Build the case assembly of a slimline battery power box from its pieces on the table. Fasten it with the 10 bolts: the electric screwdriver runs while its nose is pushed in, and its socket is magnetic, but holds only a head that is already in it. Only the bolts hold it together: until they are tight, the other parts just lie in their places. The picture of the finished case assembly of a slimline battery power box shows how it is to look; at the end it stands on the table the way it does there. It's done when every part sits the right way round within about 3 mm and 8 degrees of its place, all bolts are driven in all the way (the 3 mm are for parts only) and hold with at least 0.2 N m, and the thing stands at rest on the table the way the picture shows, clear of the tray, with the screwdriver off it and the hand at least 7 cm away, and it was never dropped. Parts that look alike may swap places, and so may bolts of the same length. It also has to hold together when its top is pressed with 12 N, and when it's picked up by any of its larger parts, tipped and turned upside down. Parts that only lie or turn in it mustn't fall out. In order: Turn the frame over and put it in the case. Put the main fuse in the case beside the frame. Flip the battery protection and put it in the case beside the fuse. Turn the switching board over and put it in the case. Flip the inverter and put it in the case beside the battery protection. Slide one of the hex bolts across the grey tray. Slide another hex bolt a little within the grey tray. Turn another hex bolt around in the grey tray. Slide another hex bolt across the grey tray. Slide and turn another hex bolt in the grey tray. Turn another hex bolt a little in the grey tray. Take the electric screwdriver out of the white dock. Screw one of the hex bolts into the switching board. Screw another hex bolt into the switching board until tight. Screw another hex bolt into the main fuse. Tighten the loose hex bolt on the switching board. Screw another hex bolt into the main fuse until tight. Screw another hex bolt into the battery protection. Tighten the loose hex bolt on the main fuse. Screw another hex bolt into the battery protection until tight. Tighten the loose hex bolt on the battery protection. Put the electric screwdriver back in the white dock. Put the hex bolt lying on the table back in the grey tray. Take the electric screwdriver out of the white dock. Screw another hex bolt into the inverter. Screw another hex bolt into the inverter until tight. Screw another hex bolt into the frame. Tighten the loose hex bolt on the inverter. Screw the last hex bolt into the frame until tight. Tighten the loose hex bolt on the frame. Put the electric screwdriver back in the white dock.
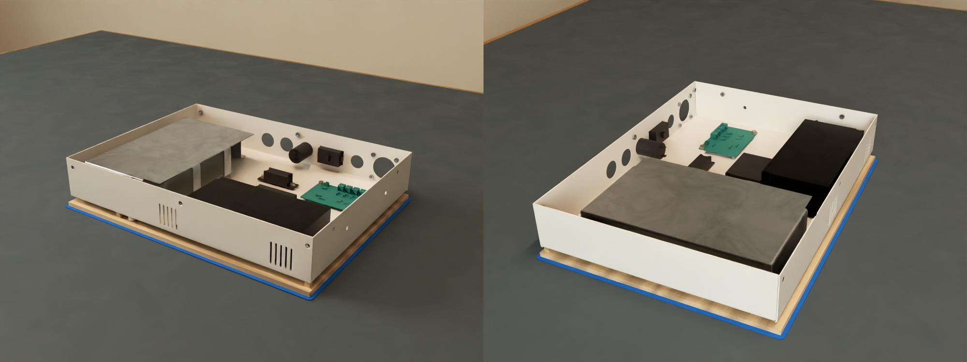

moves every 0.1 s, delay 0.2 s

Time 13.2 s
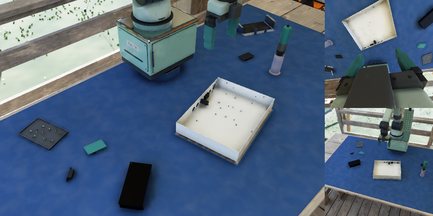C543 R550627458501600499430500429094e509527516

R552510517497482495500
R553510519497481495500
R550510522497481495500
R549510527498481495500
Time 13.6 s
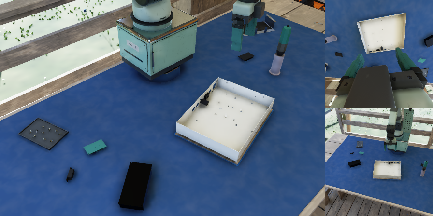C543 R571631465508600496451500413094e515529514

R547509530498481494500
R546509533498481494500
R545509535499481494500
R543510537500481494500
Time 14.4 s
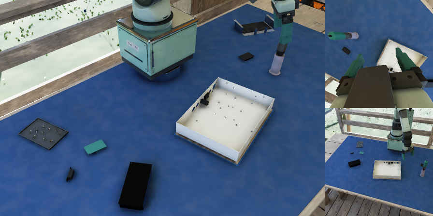C543 R609640494525597502505500400094e531535511

R532508549501481494500
R529508549501482495500
R526508551502482495500
R523507552503481495500
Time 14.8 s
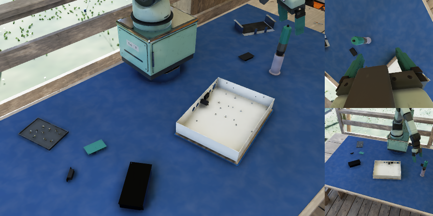C543 R623643514531595510532500405094e539539511

R521507553503481494500
R519508554503481495500
R516507554503481495500
R513506555504482496500
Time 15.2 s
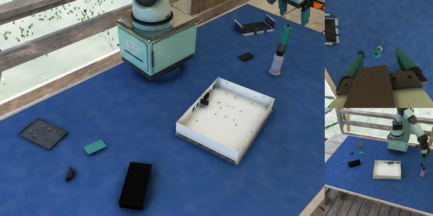C543 R632647537533591523557500418094e548545511

R511507557504481496500
R508507556504481496500
R504507557505482496500
R502508557505482497500
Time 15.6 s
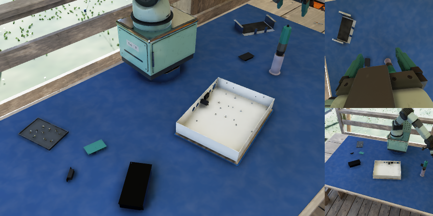C543 R637649561530588537577500437094e557552513

R500509556505481497500
R499512555505481497500
R497519548506482498500
R496527542506482498500
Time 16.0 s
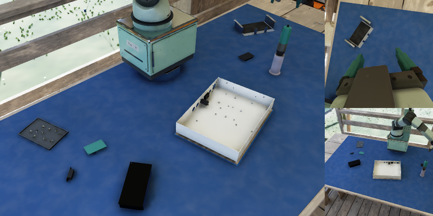C543 R637653585522584550592500460094e567563515

R496534533505482498500
R495541530506481499500
R495546524506481500500
R494549521506482500500
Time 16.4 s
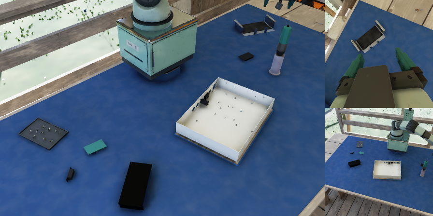C543 R635668601508579561599500487094e578582516

R494551520506482500500
R495548517505483500500
R494544514504484500500
R495538512504487500500
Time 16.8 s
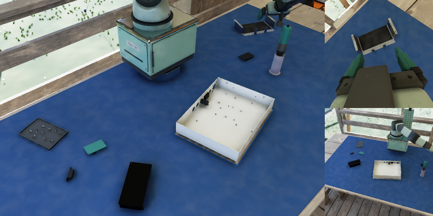C543 R633688609490574567599501514094e585608520

R496528510503492501500
R497520509501495501500
R499510505
hold
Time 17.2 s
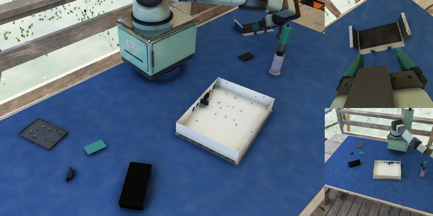C543 R631701614480571568596501528094e586623528

hold
hold
hold
hold
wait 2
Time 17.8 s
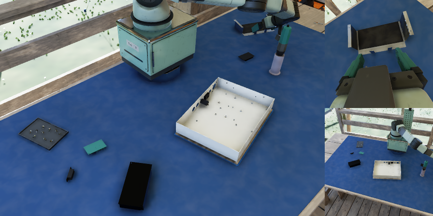C543 R631702614479571568596501528094e586624528

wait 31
R500503504
R500508509
R500511512500499500500
R500512512
R500509509
R499506507
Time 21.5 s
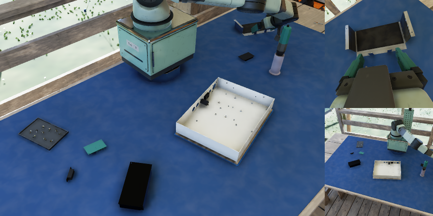C543 R631705618479571567596501529094e586628534

R499503504
hold
hold
R500500500500500499460
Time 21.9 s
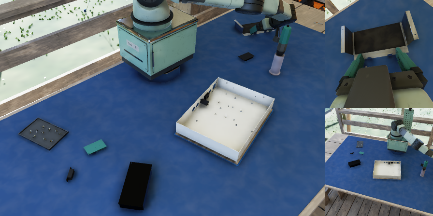C543 R631707620479571567596501529094e586629535

R500500500500500499460
R500500499500500500460
R500500499500500500460
R500500500500500500460
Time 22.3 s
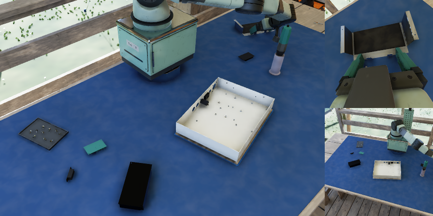C543 R631707620480571567596500529084e586629535

R499500501500499500490
R500499501500500500490
R500497501500500500490
R500493500
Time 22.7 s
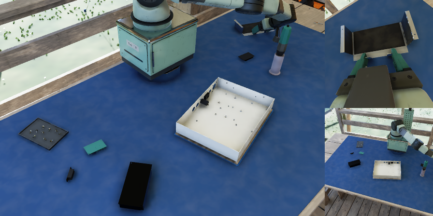C543 R631707620479571567596500530071e586629535

R500488500
R501485500
R501489500501500501500
hold
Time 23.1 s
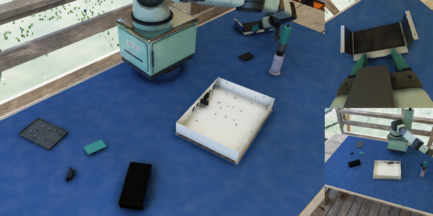C543 R631704620479571567596500529071e586626534

hold
R500499500501500500500
hold
hold
hold
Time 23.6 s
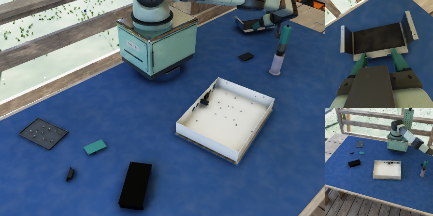C543 R631702620479571567596500530071e586625534

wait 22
R500498500
R501484496500502500500
R503466491500503499500
R505455488499504498500
R504452488498504499500
R504451488498505500500
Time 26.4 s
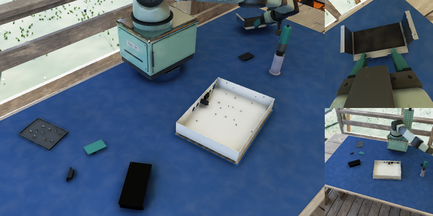C543 R632693618482572567596499526071e587614528

R506448486497505500500
R506448485497505500500
R506449484496505500500
R506451483496505500500
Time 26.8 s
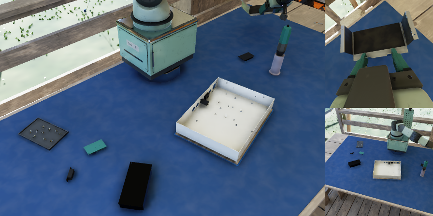C543 R634672612488575565598499519071e584596523

R506450481495505500500
R507451478494505500500
R508451474494505500500
R510464466494505501500
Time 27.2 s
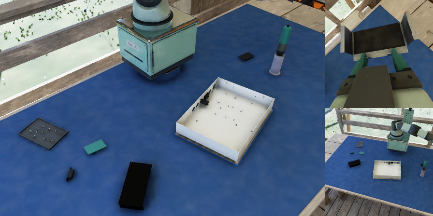C543 R636651604493580560599500512071e578579521

R513474456493506501500
R513487451492505502500
R513492446492505502500
R510496446492505502500
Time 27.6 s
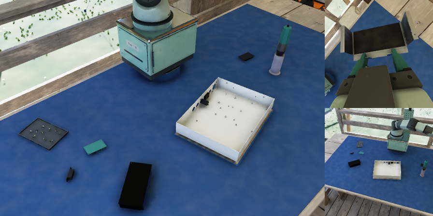C543 R641637588496586551600502504071e573571518

R509497442491505502500
R506496443490504502500
R504495444490504502500
R502494443490505502500
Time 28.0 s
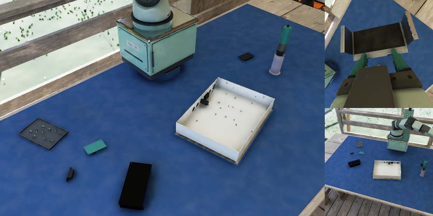C543 R645635565496592540600506496071e571569513

R500495444490505502500
R498495444489504503500
R495494444488504503500
R493494444488504503500
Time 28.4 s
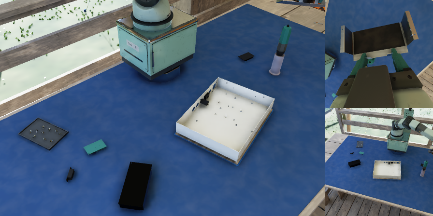C543 R645633540496597525599508488071e568567510

R490495441487504503500
R487496442486505504500e492495490
R486496445486505504500
R483499446485504504500
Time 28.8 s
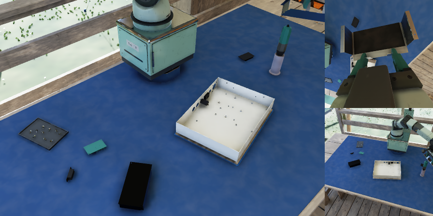C543 R642631516492599507598509481071e565565506

R481503448484504504500
R484516461483505504500
R487532471482505505500
R490544481482505505500
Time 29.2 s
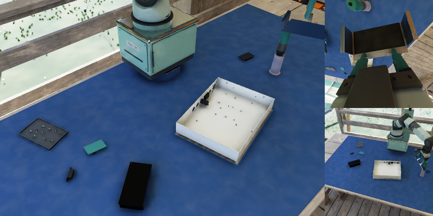C543 R634632493486598485595509472071e562562504

R491548487483505504500
R492552491484505504500
R492553495484504504500
R493551497484504504500
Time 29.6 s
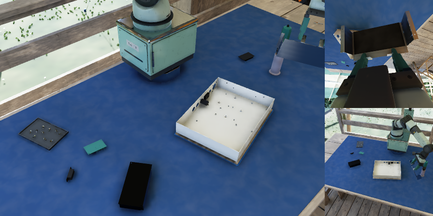C543 R630651485478590462592507462071e569569508

R493550497485504504500e523538514
R495545497487504504500
R497540498489503503500
R499530499492502502500
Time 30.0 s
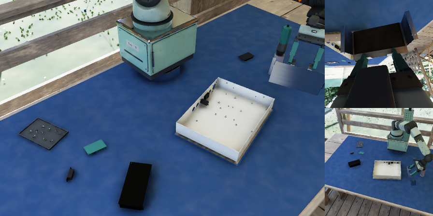C543 R627672483470577444589503455071e578583514

R500522500495501501500
R501511501
R500504500499500500500
R500500500
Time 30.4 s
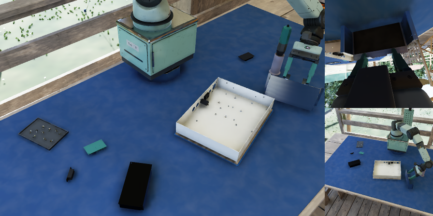C543 R627684483466571438588500453071e582593518

hold
hold
hold
hold
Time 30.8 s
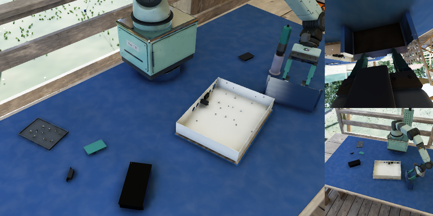C543 R627685483467570437588500453071e582593518

hold
hold
R500499500499500500500
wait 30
R501501500
R501502500
R501502501
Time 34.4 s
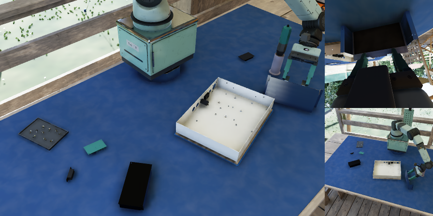C543 R627685483467570437588499453071e582593518

R501502501
hold
R500502500500500499500
hold
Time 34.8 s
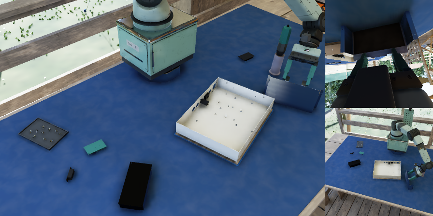C543 R627685483466570437588500453071e582594518

hold
hold
hold
R500502500500500499521
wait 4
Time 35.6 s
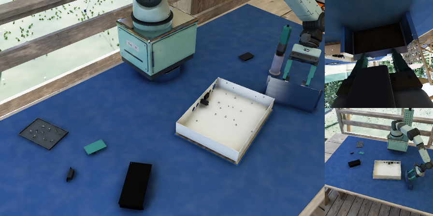C543 R627686483467570437588500453081e582594518

hold
hold
hold
hold
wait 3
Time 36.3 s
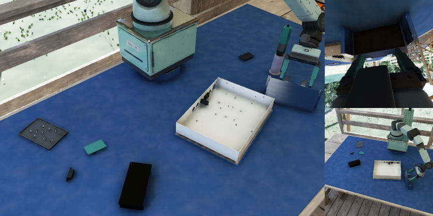C543 R627686483467570437588499453092e582594518

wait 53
R500500500501500499500
R501499501506500497500
R501498501511500494500
R501498501514500492500
R501497501516500492500
R500497501517500492500
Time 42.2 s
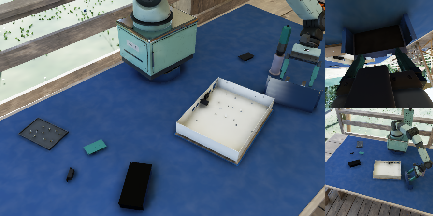C543 R627685483471578445588499453092e579588512

R500498500517500491500
R500498500517500491500
R500498500518500491500
R500498500518500491500
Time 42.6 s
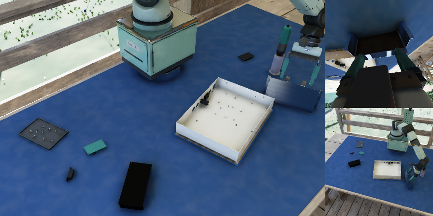C543 R627684483482592466588499452092e572580501

R500498500517500491500
R500498500517500491500e477499465
R500499500517500491500
R500499500517500491500
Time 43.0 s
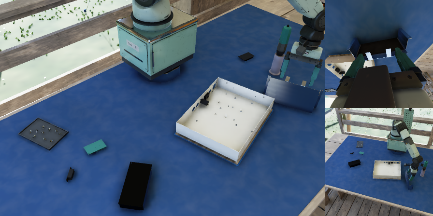C543 R627683484495599490588500453092e563577487

R500499500517500491500
R500499500517500491500
R499500500517500491500
R500500501517500491500
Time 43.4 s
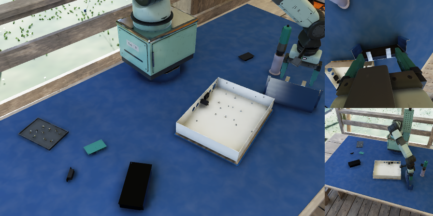C543 R627683484508599515588500452092e553581474

R500500501517500491500
R500500501517500491500
R500500500517500491500
R500501500516500492500
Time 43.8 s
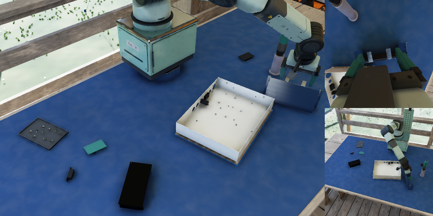C543 R628682484521590538588500453092e543591462

R500501501515500492500
R500500502513500493500
R501500501510500495500
R501500501506500497500
